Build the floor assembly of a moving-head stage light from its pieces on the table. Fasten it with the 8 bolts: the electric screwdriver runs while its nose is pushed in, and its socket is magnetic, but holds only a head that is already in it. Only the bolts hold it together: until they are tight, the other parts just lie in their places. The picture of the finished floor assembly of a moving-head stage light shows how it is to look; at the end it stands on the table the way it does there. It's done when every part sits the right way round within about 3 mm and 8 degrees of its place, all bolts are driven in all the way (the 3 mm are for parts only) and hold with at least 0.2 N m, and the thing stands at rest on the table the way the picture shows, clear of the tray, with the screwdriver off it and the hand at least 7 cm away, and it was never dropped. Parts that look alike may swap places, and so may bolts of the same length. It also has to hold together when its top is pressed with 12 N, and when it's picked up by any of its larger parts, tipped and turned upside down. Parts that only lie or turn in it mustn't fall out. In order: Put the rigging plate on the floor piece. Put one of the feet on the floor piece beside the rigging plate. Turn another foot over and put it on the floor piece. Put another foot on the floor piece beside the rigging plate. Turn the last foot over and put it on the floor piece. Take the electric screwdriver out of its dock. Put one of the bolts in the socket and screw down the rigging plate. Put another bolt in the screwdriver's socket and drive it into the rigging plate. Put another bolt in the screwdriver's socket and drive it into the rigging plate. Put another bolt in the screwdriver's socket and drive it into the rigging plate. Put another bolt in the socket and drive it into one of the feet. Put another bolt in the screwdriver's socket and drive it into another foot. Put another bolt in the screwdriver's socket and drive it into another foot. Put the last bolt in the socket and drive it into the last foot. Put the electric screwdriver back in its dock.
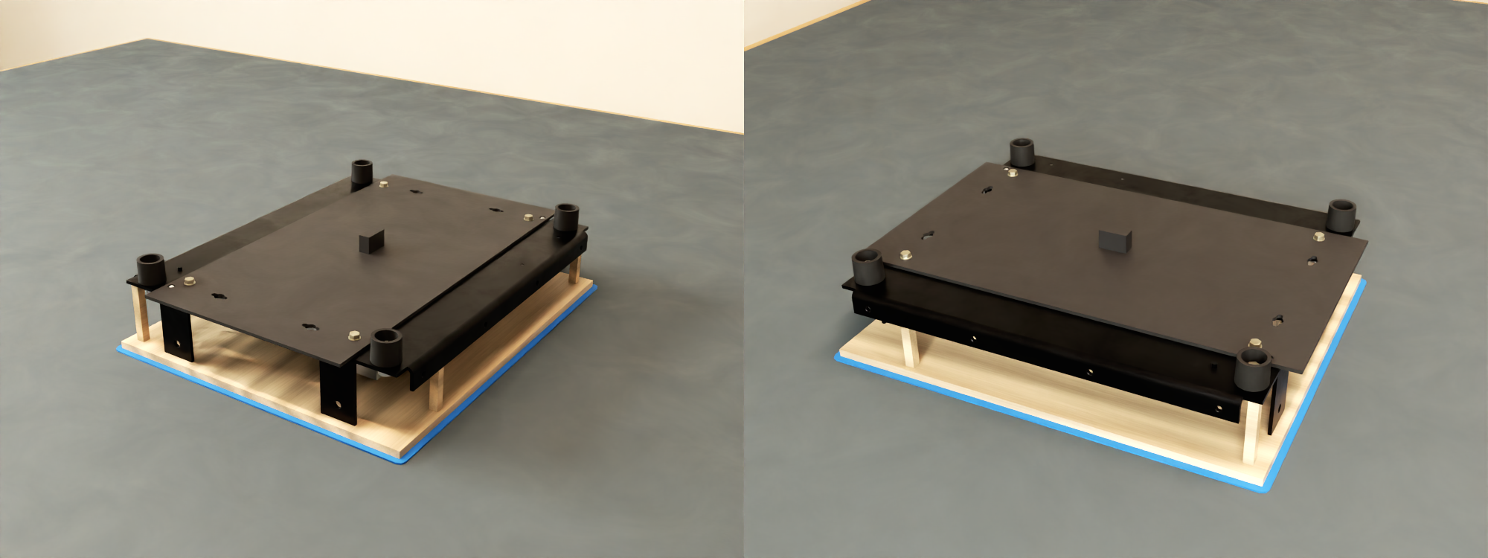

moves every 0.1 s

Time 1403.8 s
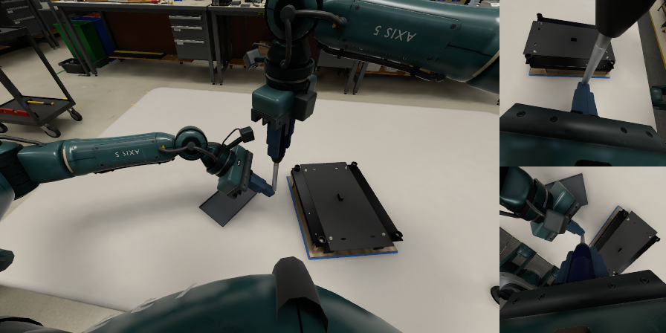C546 R513565326501600500565500576029e580520295 L512598325578562490487500401000e399558306 E510545

hold
hold
hold
hold
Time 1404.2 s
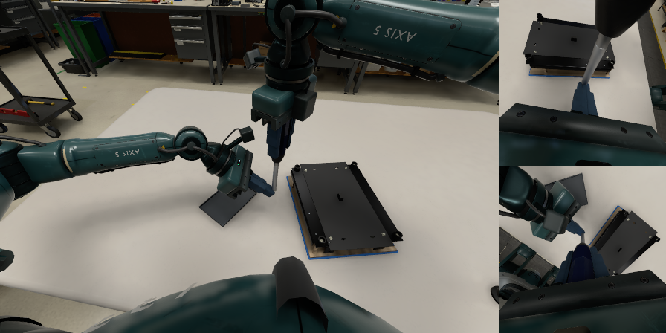C546 R513565326501600500565500576029e580520295 L512598325578562490487500401000e399558306 E510545

hold
hold
hold
hold
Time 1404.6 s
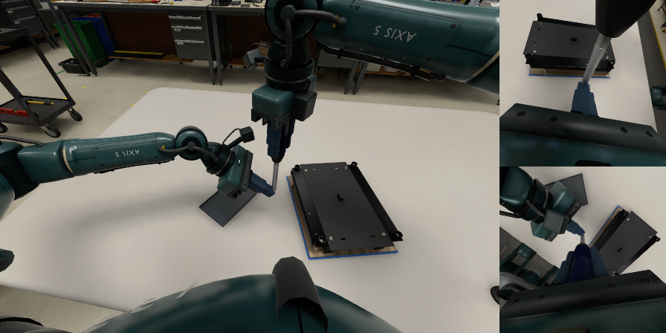C546 R513565326501600500565500576029e580520296 L512598325578562490487500401000e399558306 E510545

hold
hold
hold
hold
